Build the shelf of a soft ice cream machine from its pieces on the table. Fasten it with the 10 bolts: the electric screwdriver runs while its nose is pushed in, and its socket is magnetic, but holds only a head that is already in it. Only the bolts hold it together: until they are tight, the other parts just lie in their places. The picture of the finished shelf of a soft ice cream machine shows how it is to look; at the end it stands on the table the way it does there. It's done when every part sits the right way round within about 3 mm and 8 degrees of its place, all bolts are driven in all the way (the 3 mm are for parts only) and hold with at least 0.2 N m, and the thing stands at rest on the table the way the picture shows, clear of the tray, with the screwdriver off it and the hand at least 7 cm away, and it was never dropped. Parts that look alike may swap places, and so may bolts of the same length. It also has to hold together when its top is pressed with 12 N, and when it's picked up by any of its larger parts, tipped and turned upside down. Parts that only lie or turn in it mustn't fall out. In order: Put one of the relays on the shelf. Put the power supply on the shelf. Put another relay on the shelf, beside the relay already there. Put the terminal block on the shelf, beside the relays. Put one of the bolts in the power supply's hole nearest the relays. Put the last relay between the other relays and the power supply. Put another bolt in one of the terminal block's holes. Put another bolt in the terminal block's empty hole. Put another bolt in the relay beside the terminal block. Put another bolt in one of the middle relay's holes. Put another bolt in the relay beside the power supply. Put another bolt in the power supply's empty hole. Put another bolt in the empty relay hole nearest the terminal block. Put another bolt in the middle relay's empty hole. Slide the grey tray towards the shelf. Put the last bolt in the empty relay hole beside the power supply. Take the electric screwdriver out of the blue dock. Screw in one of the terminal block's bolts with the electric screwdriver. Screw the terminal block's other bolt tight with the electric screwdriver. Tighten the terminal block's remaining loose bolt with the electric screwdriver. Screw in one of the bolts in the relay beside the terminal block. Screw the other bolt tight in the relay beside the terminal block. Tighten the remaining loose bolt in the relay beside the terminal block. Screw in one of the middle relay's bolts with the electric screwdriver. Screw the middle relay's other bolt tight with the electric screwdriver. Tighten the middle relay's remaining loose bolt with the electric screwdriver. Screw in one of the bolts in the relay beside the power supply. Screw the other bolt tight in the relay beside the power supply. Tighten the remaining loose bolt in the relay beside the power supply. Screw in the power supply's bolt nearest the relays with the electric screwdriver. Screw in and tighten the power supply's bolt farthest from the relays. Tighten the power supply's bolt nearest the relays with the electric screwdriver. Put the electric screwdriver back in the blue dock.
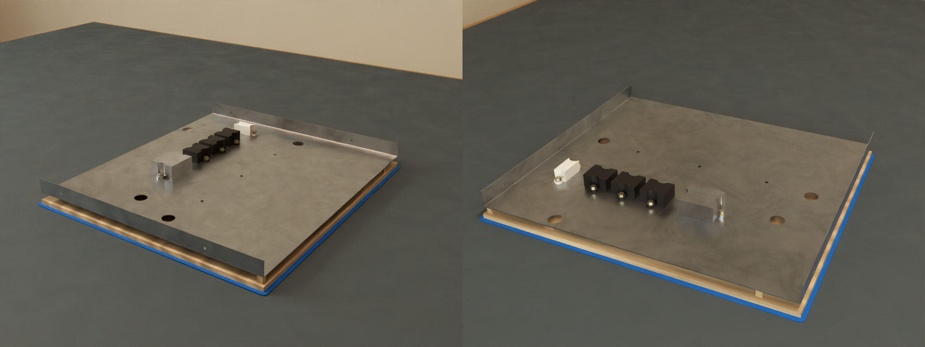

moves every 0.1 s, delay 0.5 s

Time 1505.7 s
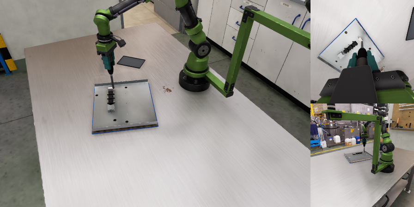C542 R453650482501600500533500594030e525565493

R500503500
R500505500
R500508500
R500507500
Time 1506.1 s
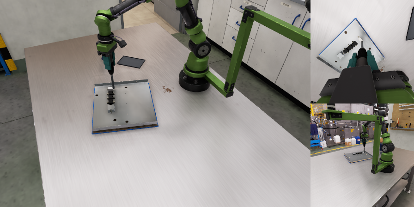C542 R453650482500600500533500594030e525565493

hold
hold
hold
hold
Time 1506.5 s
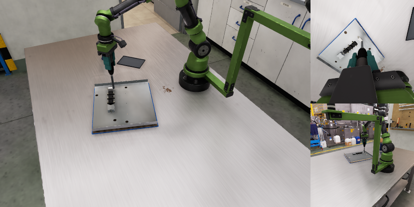C542 R453650482500600500533500594030e525565493

hold
hold
hold
hold
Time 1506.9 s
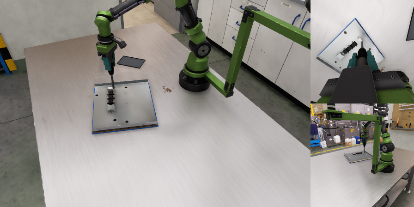C542 R453651482500600500533500594030e525565493

hold
hold
hold
hold
